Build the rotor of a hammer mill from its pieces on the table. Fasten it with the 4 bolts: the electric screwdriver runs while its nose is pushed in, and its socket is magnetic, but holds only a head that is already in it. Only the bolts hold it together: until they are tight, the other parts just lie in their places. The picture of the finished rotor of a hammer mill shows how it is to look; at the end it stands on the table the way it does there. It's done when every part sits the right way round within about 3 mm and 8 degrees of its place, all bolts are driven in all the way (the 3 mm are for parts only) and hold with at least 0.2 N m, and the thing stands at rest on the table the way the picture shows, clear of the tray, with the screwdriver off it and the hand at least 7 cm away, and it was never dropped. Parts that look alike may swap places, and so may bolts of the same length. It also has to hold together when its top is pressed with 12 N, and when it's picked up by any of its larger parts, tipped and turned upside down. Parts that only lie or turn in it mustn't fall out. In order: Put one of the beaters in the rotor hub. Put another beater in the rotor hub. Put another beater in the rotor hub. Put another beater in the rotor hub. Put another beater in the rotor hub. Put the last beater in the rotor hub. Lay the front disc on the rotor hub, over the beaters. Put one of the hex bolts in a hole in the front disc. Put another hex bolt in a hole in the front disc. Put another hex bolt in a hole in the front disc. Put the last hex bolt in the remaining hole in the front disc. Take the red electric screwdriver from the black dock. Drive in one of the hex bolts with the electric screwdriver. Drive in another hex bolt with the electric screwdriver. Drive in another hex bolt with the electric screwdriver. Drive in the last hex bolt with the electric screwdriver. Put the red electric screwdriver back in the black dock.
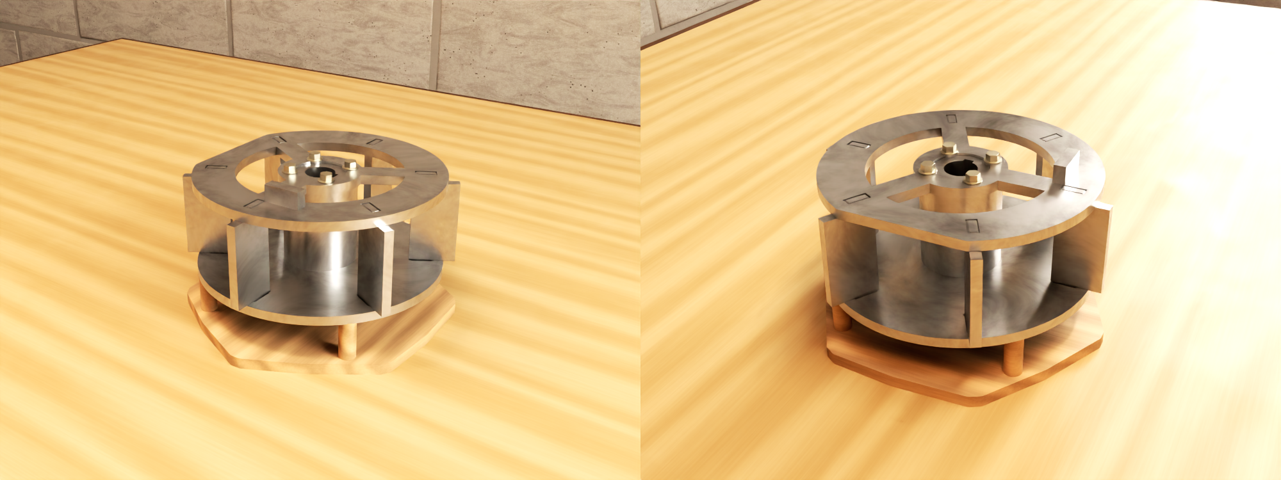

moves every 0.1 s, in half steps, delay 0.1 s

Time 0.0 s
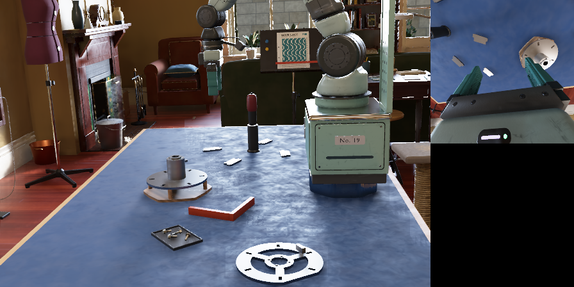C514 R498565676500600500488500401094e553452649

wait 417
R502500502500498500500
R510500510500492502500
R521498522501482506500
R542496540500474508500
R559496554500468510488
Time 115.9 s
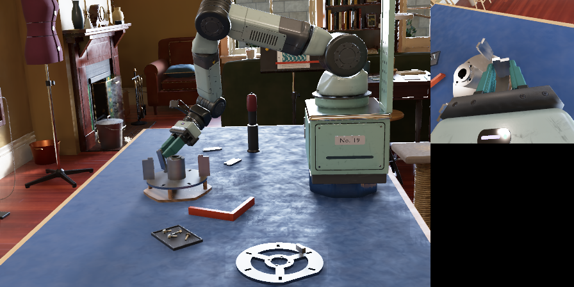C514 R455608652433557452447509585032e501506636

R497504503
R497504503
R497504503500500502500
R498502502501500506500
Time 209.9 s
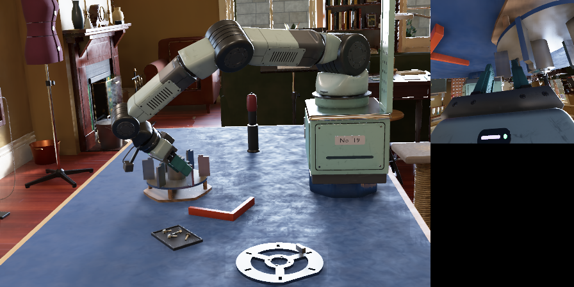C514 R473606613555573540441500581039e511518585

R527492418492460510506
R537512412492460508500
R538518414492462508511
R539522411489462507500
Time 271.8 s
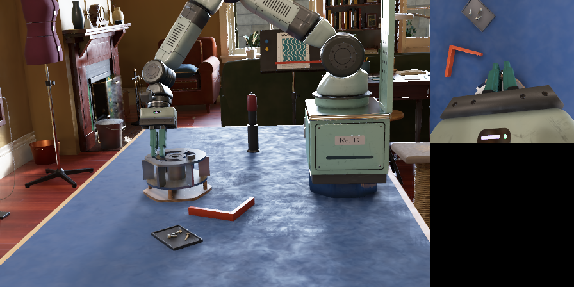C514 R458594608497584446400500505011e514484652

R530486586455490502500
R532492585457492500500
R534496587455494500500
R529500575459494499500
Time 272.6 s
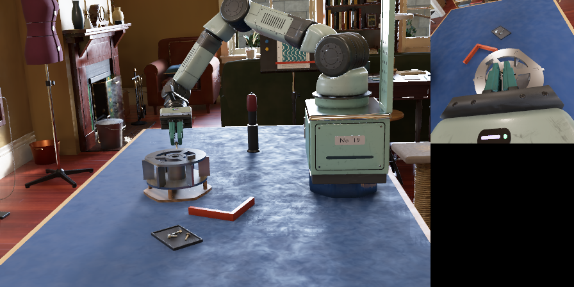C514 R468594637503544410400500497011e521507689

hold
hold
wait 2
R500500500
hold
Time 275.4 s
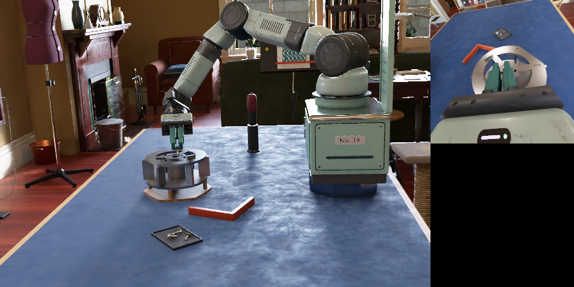C514 R468597637503542409400499496011e520511690

R500504498494500501500
R500502502488500501500
R499500506475500499500
R500500508467500499500
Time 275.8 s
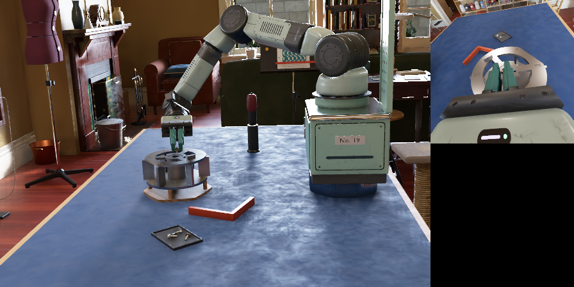C514 R468597637504533406400499496011e520517692

R500500508465500500500
R500500508467500499500
R499498504477500499500
hold
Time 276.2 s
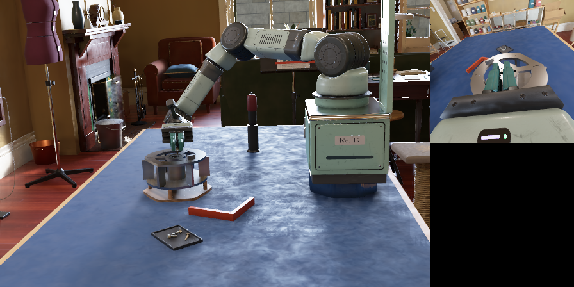C514 R468597639504512401400499496011e520530695

R500500500
hold
hold
R500500500
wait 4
R500502500498500500500
R498504502496500501500
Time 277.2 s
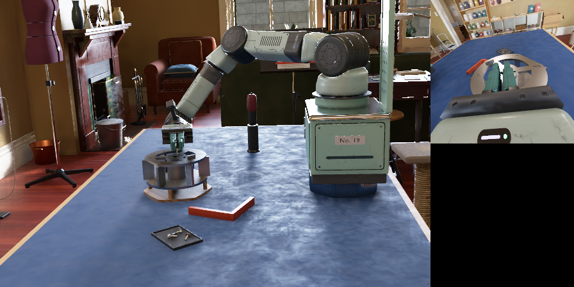C514 R468597639504511401400499496011e520530695

R498506502494500499500
R498506502492500500500
R498506502492502500500
R498504502494502501515
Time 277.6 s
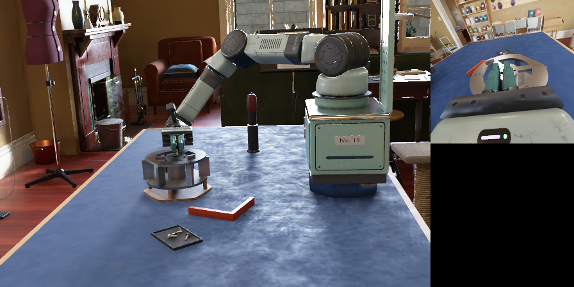C514 R468598639504506400400499496011e520535695

R498502502498500500506
hold
hold
hold
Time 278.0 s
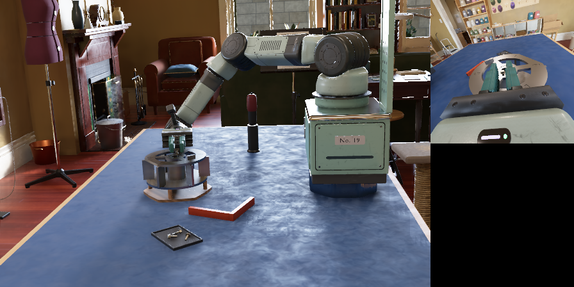C514 R467599639504505400400499496017e520535695

hold
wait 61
R499490506502502500500
R498478517508502500500
R491472504525502501500e506430501
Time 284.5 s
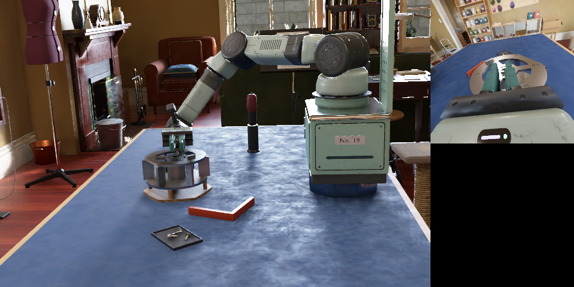C514 R467597641503507400400499497017e521532696

R485476477543504500505
R476482446557506499500
R470492429561508498504
R467498417561510498500
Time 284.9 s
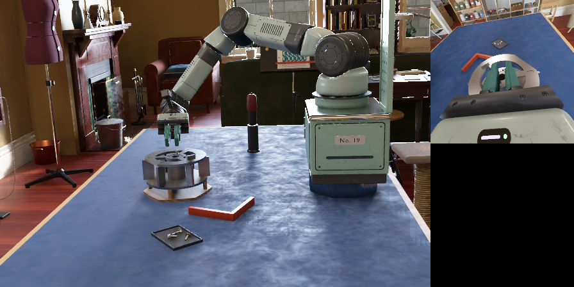C514 R463593632499542409400499500017e519509688

R464500412561512497506
R467506409560514495500
R473512408556516494505
R482518410554518494500
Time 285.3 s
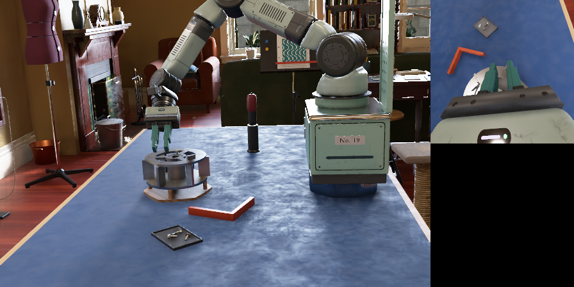C514 R457595613494575434400500510026e514490662

R488524410554522492500
R497530415549530489500
R506538410542534488500
R512540415535538490500
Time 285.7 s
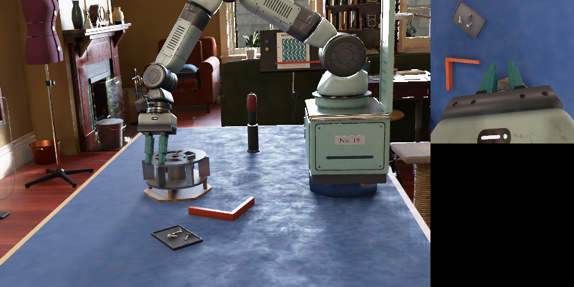C514 R456601595490593465404501529026e513483627

R515542413528540489505
R517540412520542489500
R520538405514544491500
R520534405511546493500
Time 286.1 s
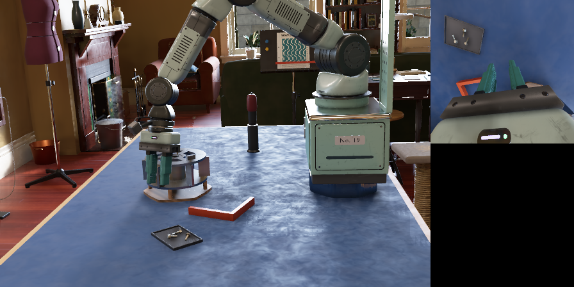C514 R460609577490598484417501556031e517489597

R517532404507546494497
R515532402505548495500
R514532407503548497500
R514534415502548500500
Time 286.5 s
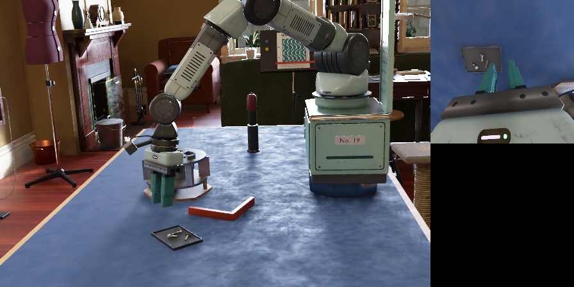C514 R463615557489599492440500580028e526499575

R509534430500544500500
R504532452500536500500
R503528475500528500500e517542467
R500518492498516500500
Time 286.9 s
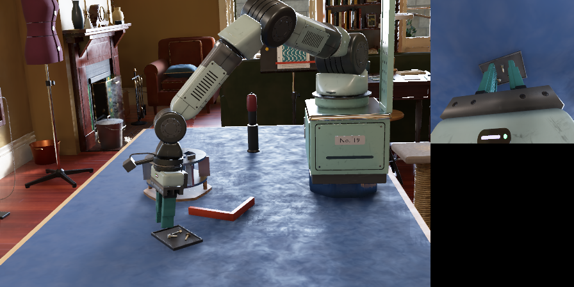C514 R465622546487599495464500593028e531510565

hold
hold
R500500500
hold
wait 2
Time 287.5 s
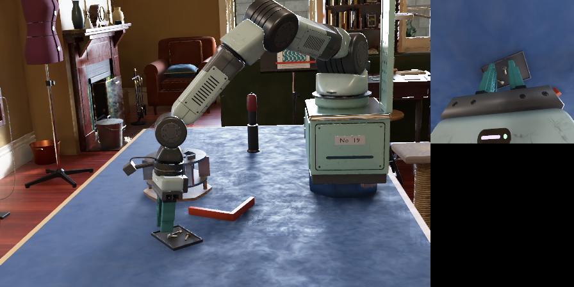C514 R465623546487599495466501594028e531511565

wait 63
R500500500500500500489
R500504502
R502510502500498500500e506510490
R502516502500494500500
R502518500500492500500
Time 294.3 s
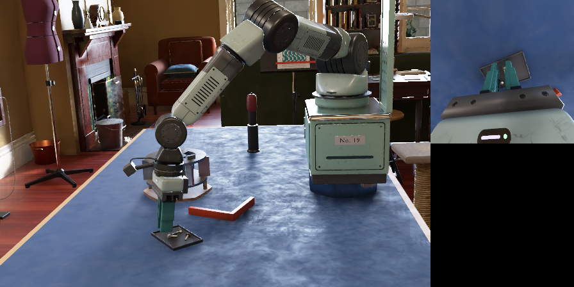C514 R465624546487599495465501594017e532512564

R498518502500494502500
R500518502500494500500e499516496
R500514500500494500500
R500508500
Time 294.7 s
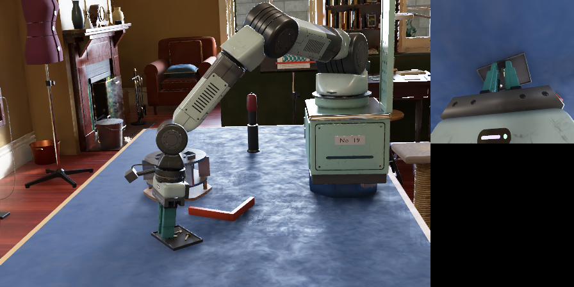C514 R465628547488599494460500592017e531515563

R500504500
R498504500
hold
hold
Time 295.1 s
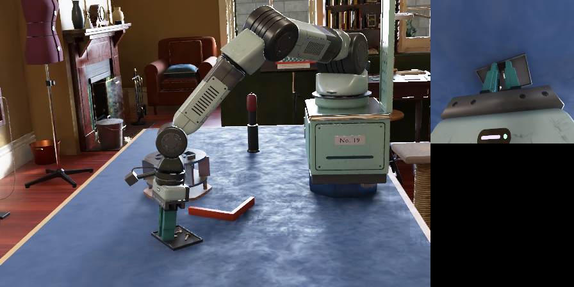C514 R465629546487599494459500591017e531516563

hold
hold
R500500500500498500500
R500500500500498500483
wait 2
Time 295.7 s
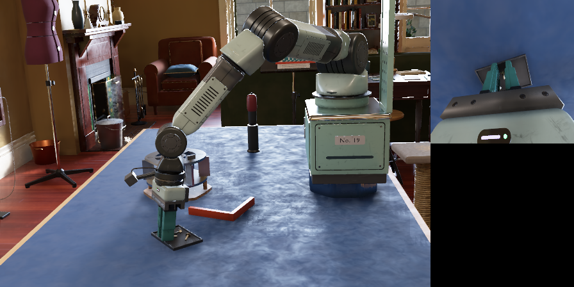C514 R465629546487599494459500591017e531516563

hold
hold
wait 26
R500488502
R501472504499500504500
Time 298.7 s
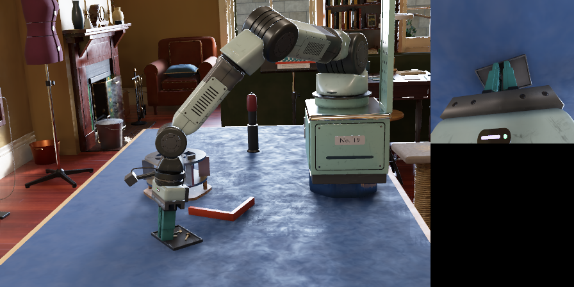C514 R465629546487599494459500591011e531515563

R503450512495500513500
R510438524489498525500
R518442533486498530500
R523458538488498527500
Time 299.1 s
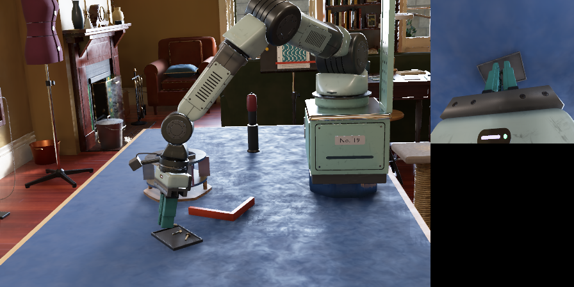C514 R466618550475596488458500591011e532497570

R522472534491498523500
R518474533492498520500
R516468535491498525500e430472653
R521462540486496530500
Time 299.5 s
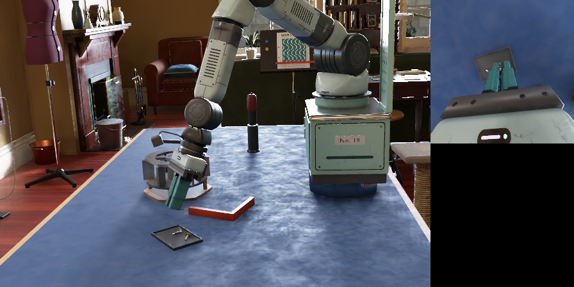C514 R470612557460590482457499590011e518486598

R522454552480496539500e455496637
R518452563477496544500
R507454574474494547500
R492456582472492549500
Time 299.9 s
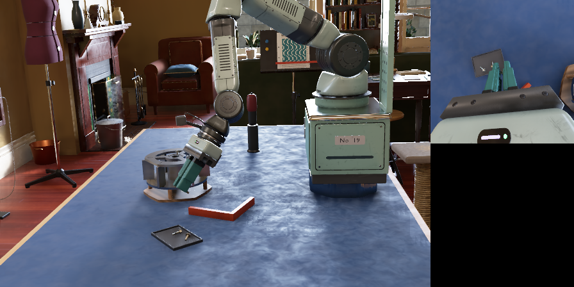C514 R474603569438572469455499589011e510487624

R481464588477494542500e477536608
R479470597482494531500
R482480601490496519500
R488486609494496512500
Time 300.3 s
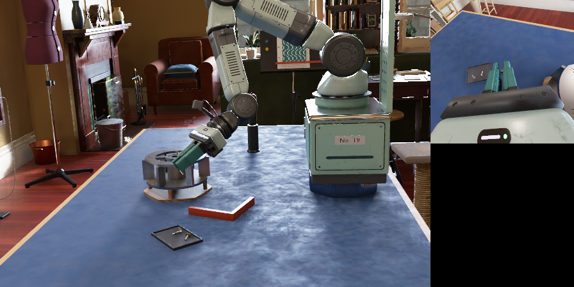C514 R470595588424548457451500587011e508491646

R494490610497496507500
R500492607e542498615
R501494606498498500500
R503496604498496500500e558498604
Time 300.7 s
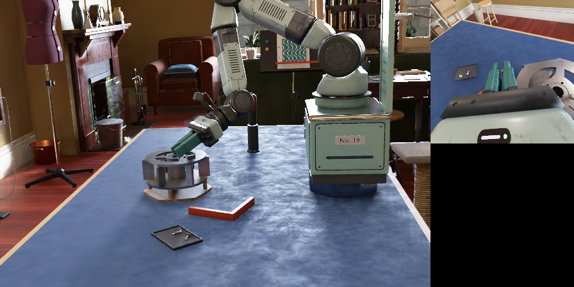C514 R469593610423544455449500586011e516491669

R504500598e559506599
R505508585500498502500
R503516561
R502520536498498502500
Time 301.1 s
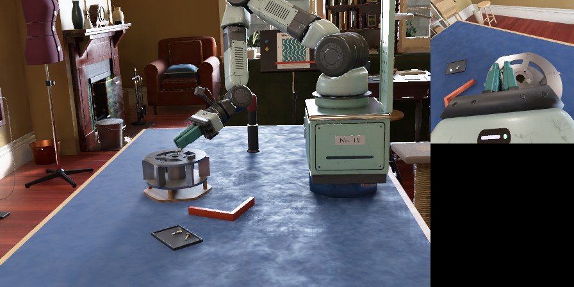C514 R469593629423543453447499585011e526493686

R502516516
R499508506
hold
hold
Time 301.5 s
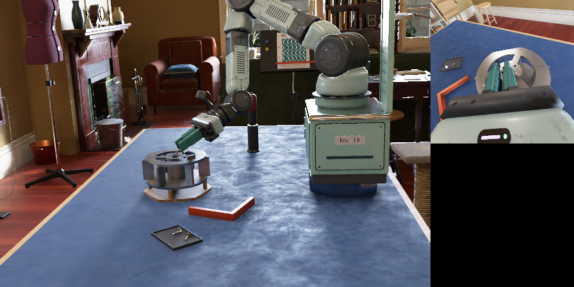C514 R469596632423542452447500585011e526495688

hold
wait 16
R500502500500500502500
R500504498503498503500
hold
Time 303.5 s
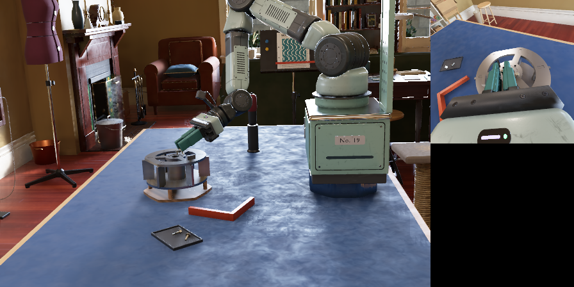C514 R469596632423542452447499585011e526496688

R498502500
R498504500
R500506500
R500504498
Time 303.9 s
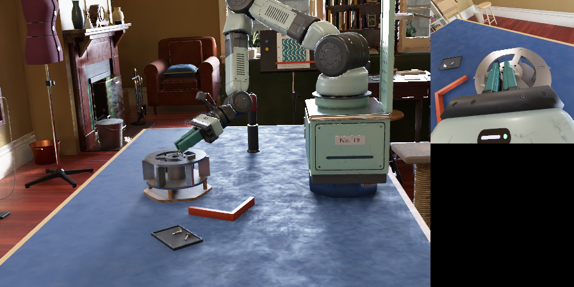C514 R469597632423542452446498584011e525497688

hold
R498504498498500502500
R498502498495500507500
R500502502489500515500
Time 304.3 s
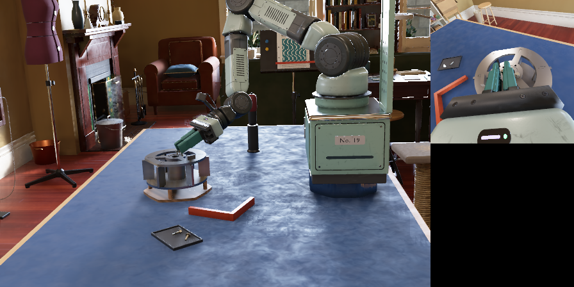C514 R469597632422540452446498584011e525499689

R503500503483500524500
R505500505482500531500
R505500505483500533500
R505500505485500524500
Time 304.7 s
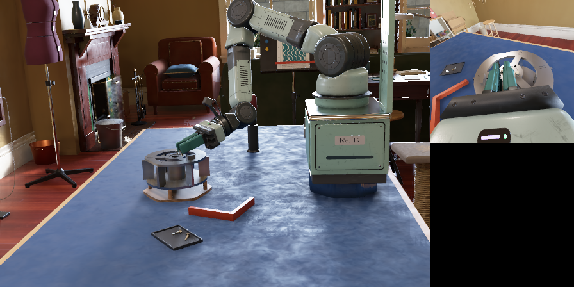C514 R470597632417521448446498584011e527513698

hold
R500500500499500504500
hold
hold
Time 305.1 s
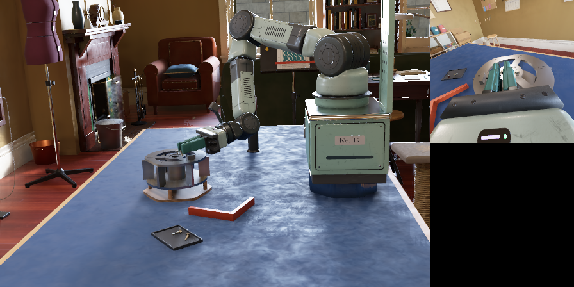C514 R471597633416511447446498584011e527518700

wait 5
R500500500498500500500
R500502502497500503500
R500506502497500507500
R500508502497500507500
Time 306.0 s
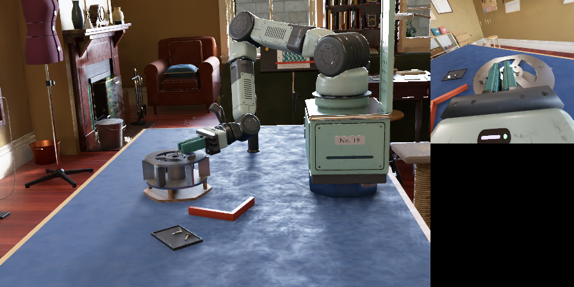C514 R471598633416509447446498584011e528520701

R500506502495502507500
R500504502
R500502502499500504514
R500500502500500502506
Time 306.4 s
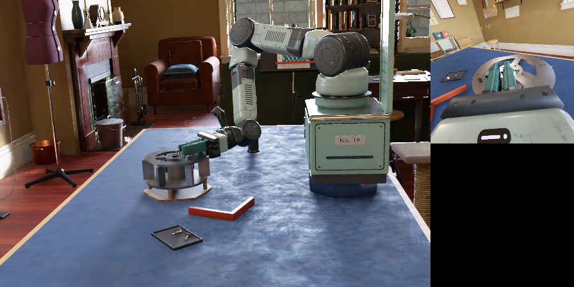C514 R471599633415505447447498585011e528524702

hold
hold
hold
hold
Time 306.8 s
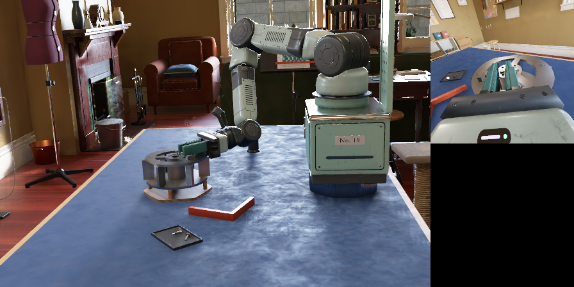C514 R471599633415505447447498585017e528524702

hold
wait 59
R504496501
R511484504500498498500
R518472496501494496500
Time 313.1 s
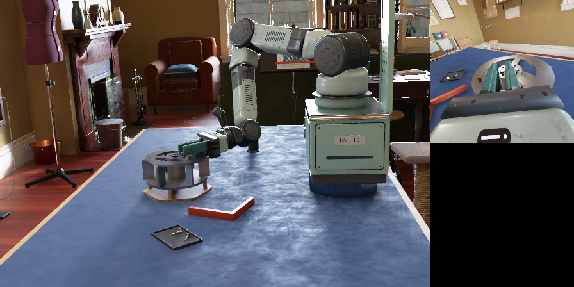C514 R472598633415505447447498585017e529523702

R521464467506486490500e493434479
R519466430509478486503
R511474403511476483500
R504486392513476485507
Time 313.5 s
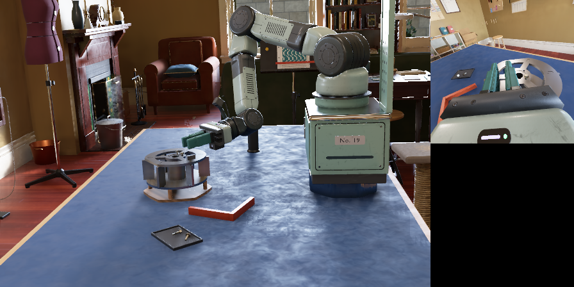C514 R475592624422513438438499578017e525510695

R502496393515476484500e452456425
R501506395515474484503
R500514393516472482500
R499524398519470483500
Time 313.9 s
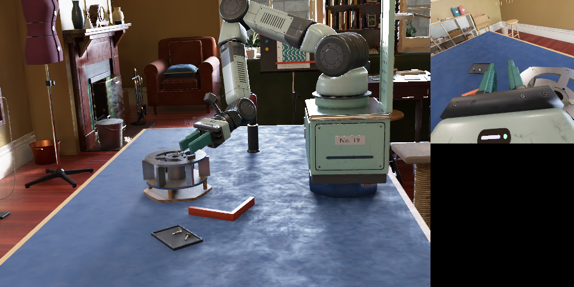C514 R476592602437528428425499566027e516502680

R501534403517472486500e457490419
R503542403516474488500
R505546403514478491500
R504546407513480493504
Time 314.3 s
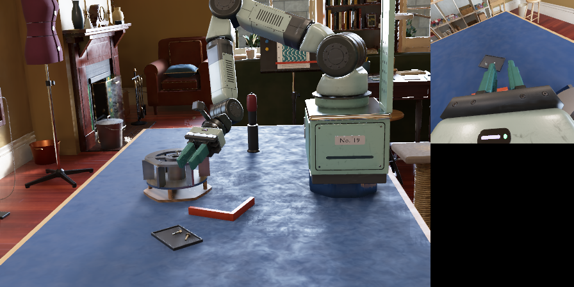C514 R477599582455543422413499550027e508502664

R502548407511482493500e465540444
R501546412511484493500
R502548409511484493497
R501548416509484496500e474546440
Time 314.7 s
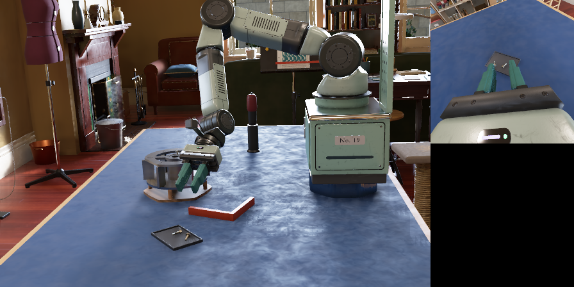C514 R478609562467551420408500538031e501511650

R500544428507488496500e480550457
R498542439508490498500
R499534459508492498500
R501526479506494499500
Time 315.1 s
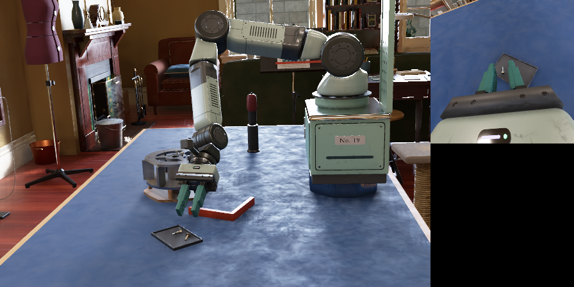C514 R478618548475556421405500530028e498519641

R502514491
R500504498500498500500
hold
hold
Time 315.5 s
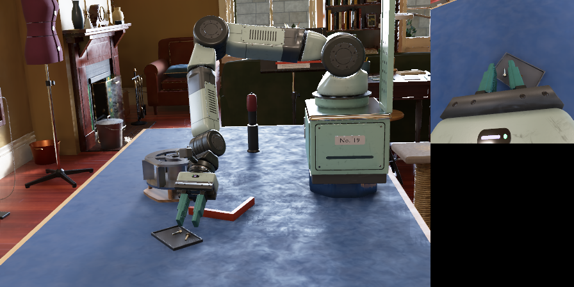C514 R478620546478557421404500527028e497521641

hold
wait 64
R500502500500500500489
R500506498
R502510498
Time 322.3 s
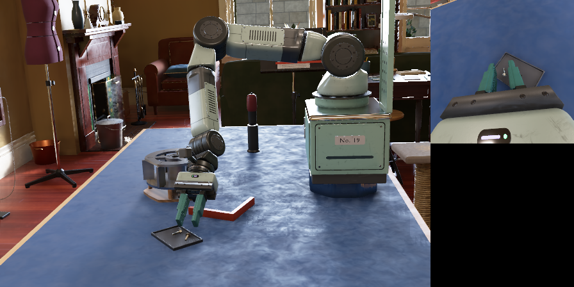C514 R478621546478557421404500527022e497522641

R500516498
R498518498
R498520498
R500518498
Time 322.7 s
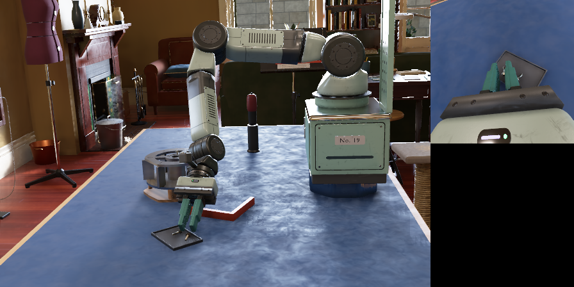C514 R478624546478557421404500527017e497525641

R500514500
R498508500
R498506500
hold
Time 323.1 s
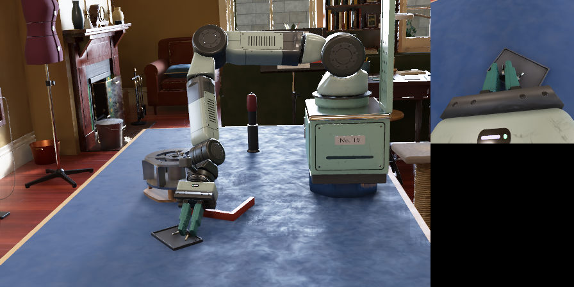C514 R478626546478557421404500527017e496527640

hold
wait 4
R500500500500502500483
hold
R500500498500500500500
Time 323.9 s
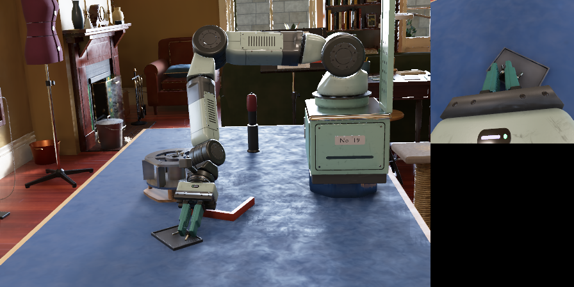C514 R478627546477557421404500528011e496527640

hold
R500500500
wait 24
R500490500
R500474502502500500500
